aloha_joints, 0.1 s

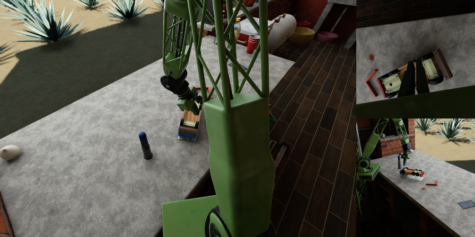R joints -13 26 137 136 -39 0, 550 9 160, -10 -47 -88, -82 54 -20, 6. Torso joints 580. Base. Head -8 48. Camera 18 184 739, 66 -9 -74, -14 -99 0
[-0.235, 0.462, 2.383, 2.375, -0.685, -0.007, 0.06, 0.580, 0.000, 0.000, 0.000, -0.138, 0.838]

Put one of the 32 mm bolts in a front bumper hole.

[-0.272, 0.476, 2.419, 2.427, -0.691, -0.189, 0.00, 0.580, 0.000, 0.000, 0.000, -0.136, 0.838]
